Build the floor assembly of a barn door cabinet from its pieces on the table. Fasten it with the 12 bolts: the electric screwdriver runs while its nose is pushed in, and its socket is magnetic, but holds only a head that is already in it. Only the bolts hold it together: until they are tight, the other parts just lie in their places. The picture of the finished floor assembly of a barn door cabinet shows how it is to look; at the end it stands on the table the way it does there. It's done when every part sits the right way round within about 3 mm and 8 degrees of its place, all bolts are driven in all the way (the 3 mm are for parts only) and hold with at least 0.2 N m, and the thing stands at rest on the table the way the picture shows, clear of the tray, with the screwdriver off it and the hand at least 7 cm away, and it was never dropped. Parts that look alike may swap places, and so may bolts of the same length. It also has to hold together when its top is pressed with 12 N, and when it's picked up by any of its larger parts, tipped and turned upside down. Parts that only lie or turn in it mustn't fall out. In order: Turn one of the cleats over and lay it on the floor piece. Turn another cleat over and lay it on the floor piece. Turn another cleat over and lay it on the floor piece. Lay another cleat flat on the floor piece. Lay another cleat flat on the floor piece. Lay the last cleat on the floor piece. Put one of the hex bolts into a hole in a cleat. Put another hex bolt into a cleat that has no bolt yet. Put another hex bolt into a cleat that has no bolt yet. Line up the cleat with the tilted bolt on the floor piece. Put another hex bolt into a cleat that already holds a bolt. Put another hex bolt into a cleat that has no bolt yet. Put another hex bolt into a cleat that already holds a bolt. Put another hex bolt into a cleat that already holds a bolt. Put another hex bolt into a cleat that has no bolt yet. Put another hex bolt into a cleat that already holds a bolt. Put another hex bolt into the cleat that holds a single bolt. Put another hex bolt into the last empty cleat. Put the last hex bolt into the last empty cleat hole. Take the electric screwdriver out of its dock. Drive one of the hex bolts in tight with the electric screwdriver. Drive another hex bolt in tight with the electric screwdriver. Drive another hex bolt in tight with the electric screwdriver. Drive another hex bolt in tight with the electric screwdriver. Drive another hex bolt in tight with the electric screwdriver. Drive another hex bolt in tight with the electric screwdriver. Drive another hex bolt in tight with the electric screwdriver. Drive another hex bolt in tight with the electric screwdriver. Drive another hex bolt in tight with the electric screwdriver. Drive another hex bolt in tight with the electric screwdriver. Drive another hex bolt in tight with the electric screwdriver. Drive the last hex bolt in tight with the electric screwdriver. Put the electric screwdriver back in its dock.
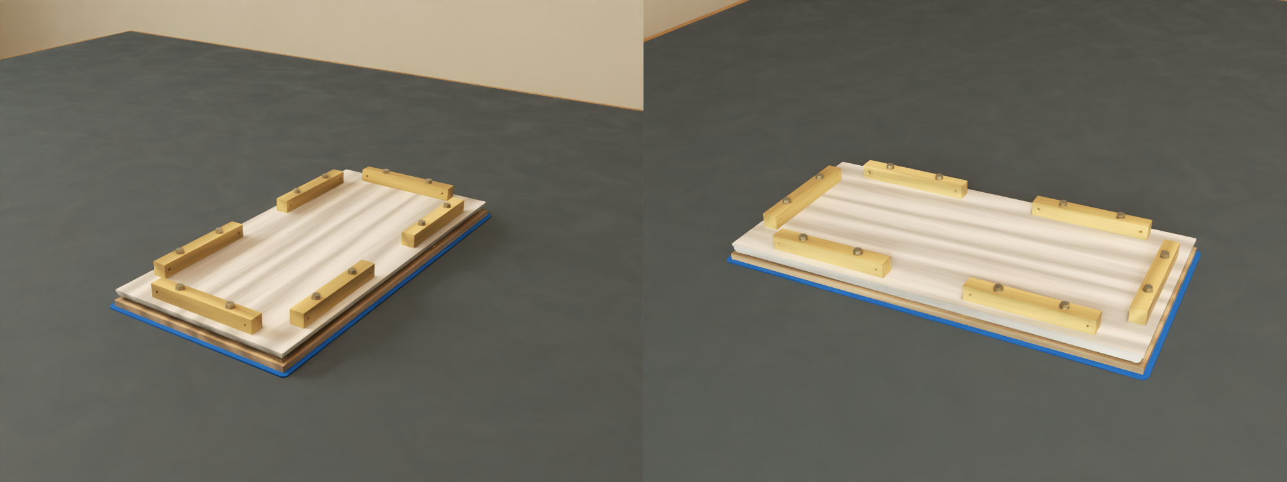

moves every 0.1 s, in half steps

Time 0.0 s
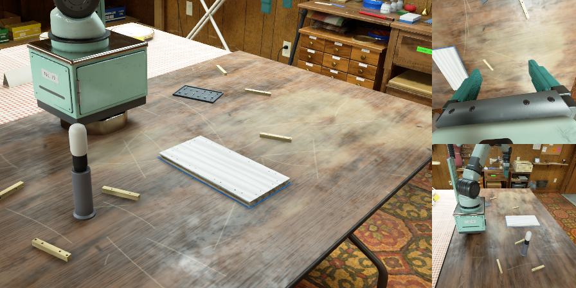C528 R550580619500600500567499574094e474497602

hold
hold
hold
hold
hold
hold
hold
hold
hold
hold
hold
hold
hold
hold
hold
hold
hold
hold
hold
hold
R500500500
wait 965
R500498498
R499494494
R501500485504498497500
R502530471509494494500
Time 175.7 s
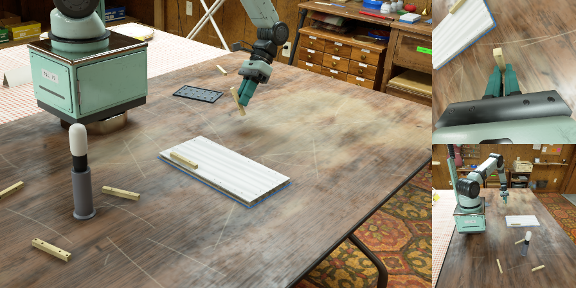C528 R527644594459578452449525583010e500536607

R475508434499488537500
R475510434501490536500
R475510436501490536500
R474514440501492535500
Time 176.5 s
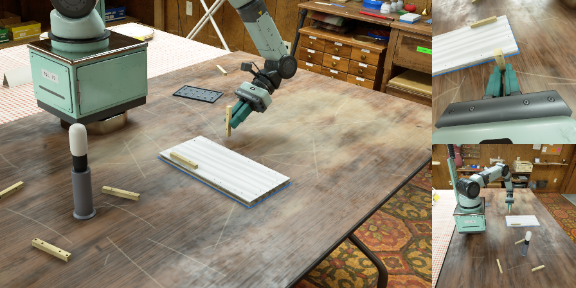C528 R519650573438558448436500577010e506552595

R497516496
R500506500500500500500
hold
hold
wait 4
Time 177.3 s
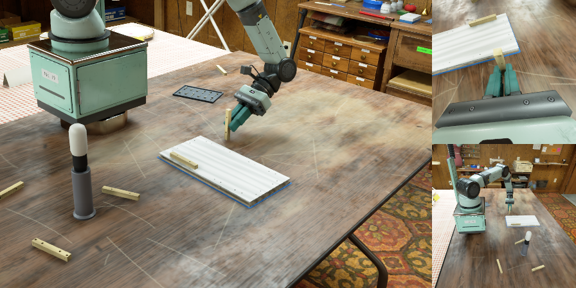C528 R518652572437558448436500577010e506554595

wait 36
R500502502
hold
R500502502
R502502500
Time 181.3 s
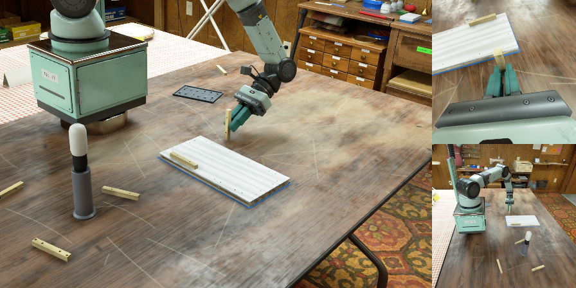C528 R518653573437558448436500577010e506554595

R500504498
R500504498
R500500500
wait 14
R498500498500500500526
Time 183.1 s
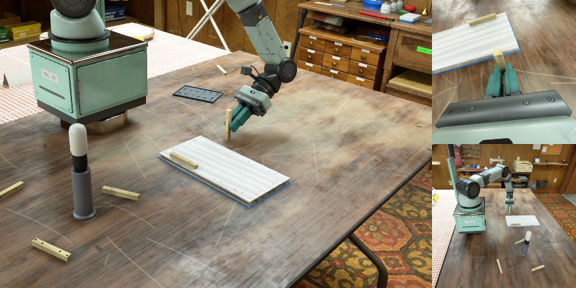C528 R519653573437558448436500577010e506554595

hold
hold
hold
hold
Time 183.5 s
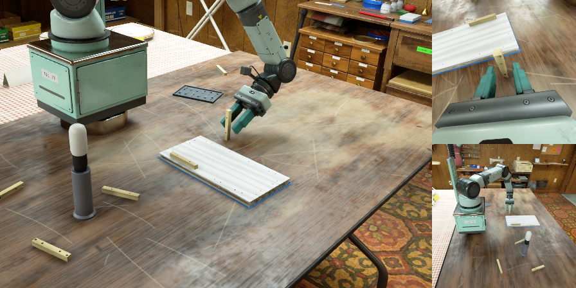C528 R518653573437558448436500577036e506554595

hold
R500500500503500495500
R500498500510500488500
R500496500517500480500
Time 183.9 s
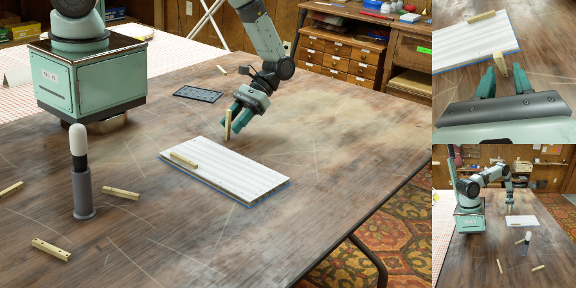C528 R518653572441563450436500577036e506551594

R500494500522500475500
R500494500525500471500
R500496500526500468500
R500496500526500468500
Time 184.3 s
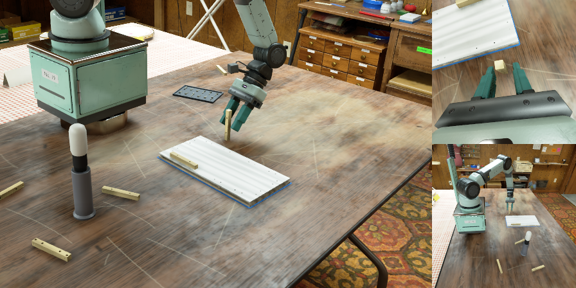C528 R518652572454580461436500577036e502536587

R500496500525502471500
R500496500527502470500
R500496500527500470500
R498496500524500469500
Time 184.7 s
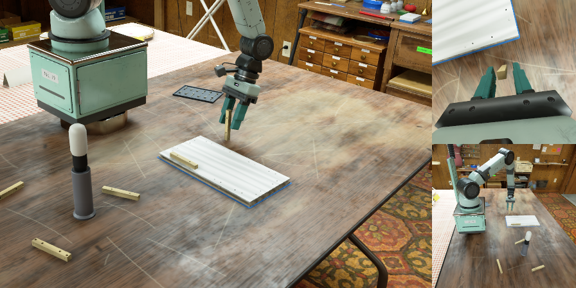C528 R518651572475595479436500577036e496525578

R498498500524500469500
R498498498525500471500
R497500495527502470500
R495500495526502468500
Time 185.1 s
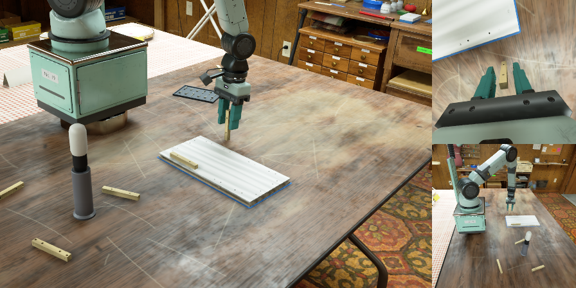C528 R518651572497600497437500577036e490517568

R496500499524500469500
R498502500524500469500
R500502500527500470500
R498502498527500470500
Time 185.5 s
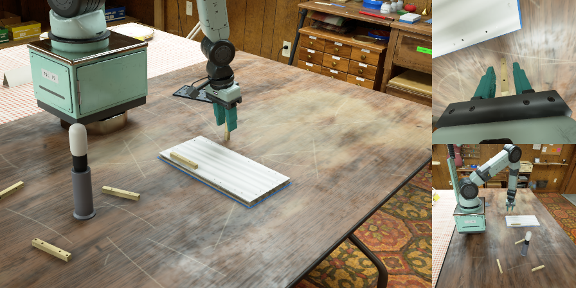C528 R517651572519597515437500577036e485516556

R498502498524500469500
R498504500524500469500
R500504498527500470500
R500504498527500470500
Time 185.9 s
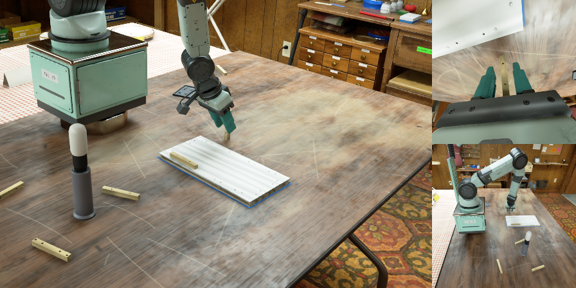C528 R517652571536588530437500577036e478521539

R499506496525500471500
R498504500521500473500
R500502500518502476500
R500502502513500483500
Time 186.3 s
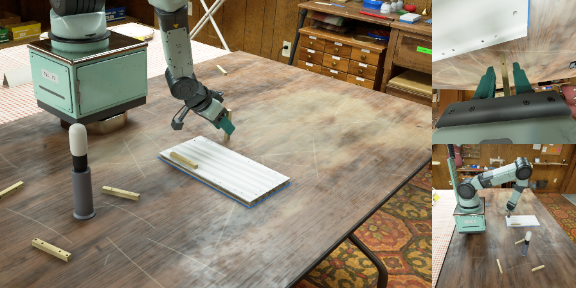C528 R517653571554573543437500578036e470532523

hold
hold
hold
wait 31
R500500500500500500464
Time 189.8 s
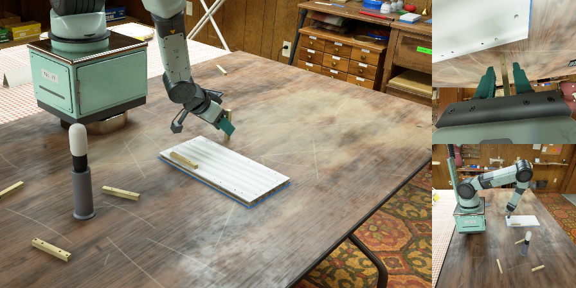C528 R517653571555571544437500577036e469535520

hold
hold
hold
hold
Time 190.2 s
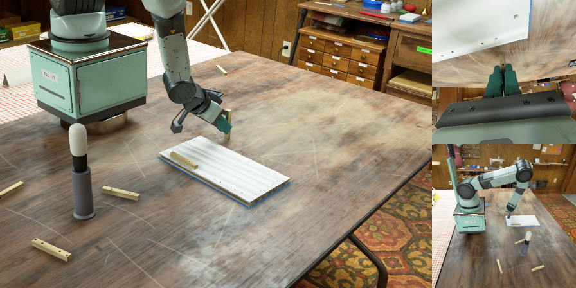C528 R517653571555571544437500577011e469535520

hold
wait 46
R500498500
R499482496498500502500
R500468492495500505500
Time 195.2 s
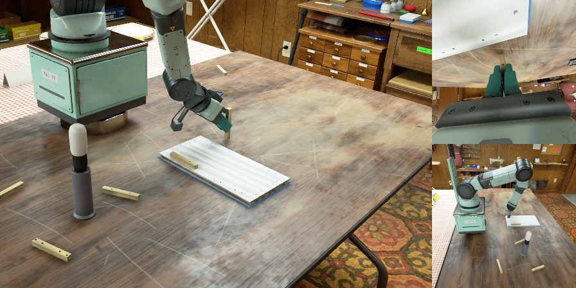C528 R517650571554572544437500578010e468533521

R503466483490500512500
R508474478483500518500
R510482469476500525500
R511486463475498527500
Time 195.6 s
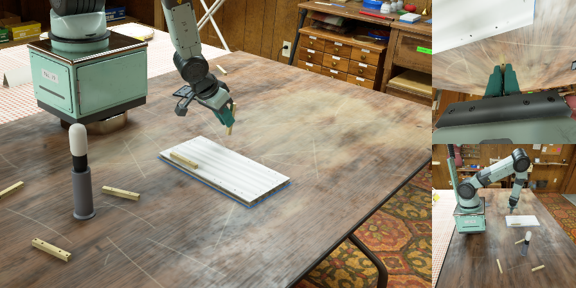C528 R518646566545582535437501577010e468521528

R508488460475498529500
R508490458473500530500
R510494459473500530500
R514494458473498530500
